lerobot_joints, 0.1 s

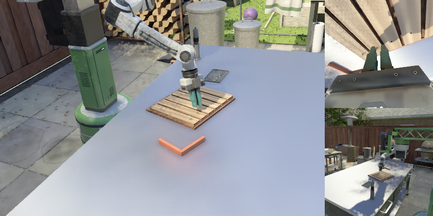R joints 81 98 -121 96 -103 49 -123, 734 -323 819, 23 -19 -96, 57 82 -2, 13. Torso joints 389. Base. Camera 1254 -1514 1559, -44 75 -50, 89 45 -10
{"j1.pos": 80.6, "j2.pos": 97.6, "j3.pos": -121.2, "j4.pos": 96.1, "j5.pos": -102.6, "j6.pos": 48.8, "j7.pos": -122.7, "grip.pos": 14, "t1.pos": 388.8, "forward.pos": 0.0, "left.pos": 0.0, "turn_left.pos": 0.0}

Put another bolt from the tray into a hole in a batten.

{"j1.pos": 76.7, "j2.pos": 97.7, "j3.pos": -120.2, "j4.pos": 95.0, "j5.pos": -91.8, "j6.pos": 55.0, "j7.pos": -130.9, "grip.pos": 14, "t1.pos": 388.7, "forward.pos": 0.0, "left.pos": 0.0, "turn_left.pos": 0.0}
